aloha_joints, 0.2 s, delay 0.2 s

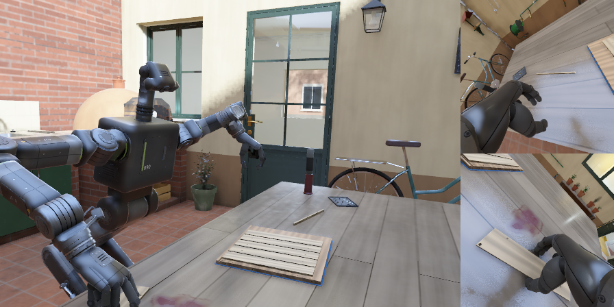R joints 55 93 -61 89 109 -39 -27, 451 -549 776, 0 0 -100, 97 25 -1, 61, tips 15 9 124, 23 85 126, 6 85 126, -10 40 66, -21 39 59. L joints 141 60 -111 138 79 -95 103, 397 252 954, -1 0 -100, -87 -50 1, 39, tips 15 -20 124, 24 -74 126, 6 -74 126, -10 -40 66, -21 -39 60. Torso joints 179. Base. Camera 952 -1019 1198, -45 88 -14, 89 46 3
[2.459, 1.055, -1.934, 2.417, 1.381, -1.661, 1.794, 0.41, 0.015, -0.020, 0.124, 0.024, -0.074, 0.126, 0.006, -0.074, 0.126, -0.010, -0.040, 0.066, -0.021, -0.039, 0.060, 0.958, 1.623, -1.073, 1.558, 1.904, -0.688, -0.479, 0.63, 0.015, 0.009, 0.124, 0.023, 0.085, 0.126, 0.006, 0.085, 0.126, -0.010, 0.040, 0.066, -0.021, 0.039, 0.059, 0.179, 0.000, 0.000, 0.000]

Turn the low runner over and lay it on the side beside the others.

[2.460, 1.055, -1.934, 2.417, 1.382, -1.661, 1.793, 0.41, 0.015, -0.019, 0.125, 0.024, -0.074, 0.126, 0.006, -0.074, 0.126, -0.010, -0.040, 0.067, -0.022, -0.040, 0.059, 0.959, 1.621, -1.072, 1.557, 1.902, -0.692, -0.477, 0.53, 0.015, 0.015, 0.124, 0.023, 0.081, 0.126, 0.006, 0.080, 0.126, -0.010, 0.041, 0.066, -0.021, 0.039, 0.059, 0.179, 0.000, 0.000, 0.000]
